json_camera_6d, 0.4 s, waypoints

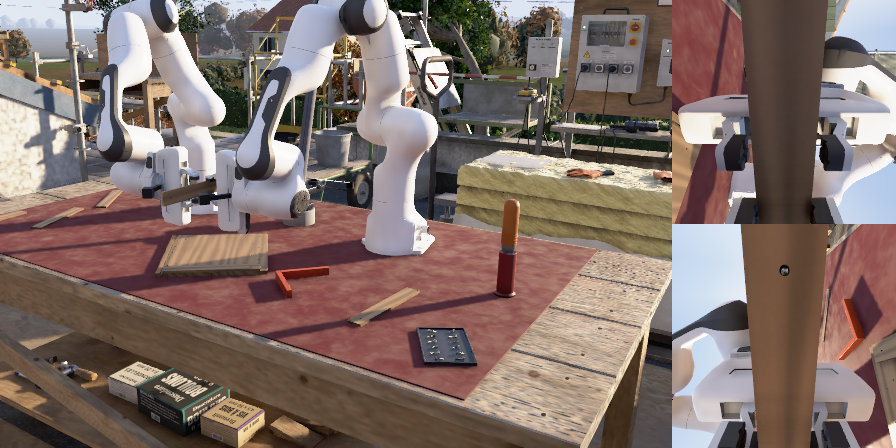R -354 -87 1689, 83 16 -53, -1 96 28, 50. L -316 -91 1704, -83 -16 54, 1 -96 -28, 33. Camera 1341, 1 -96 -28
{"right": {"position": [-0.354, -0.087, 1.689], "rotation": [-0.550, 0.229, -0.803, -0.010, 0.960, 0.281], "gripper": 0.050}, "left": {"position": [-0.316, -0.091, 1.704], "rotation": [-0.559, 0.229, -0.797, 0.005, -0.960, -0.280], "gripper": 0.033}}

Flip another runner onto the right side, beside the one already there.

{"right": {"position": [-0.376, -0.091, 1.703], "rotation": [-0.543, 0.231, -0.807, -0.017, 0.958, 0.285], "gripper": 0.050}, "left": {"position": [-0.299, -0.085, 1.694], "rotation": [-0.579, 0.221, -0.785, -0.029, -0.968, -0.251], "gripper": 0.000}}
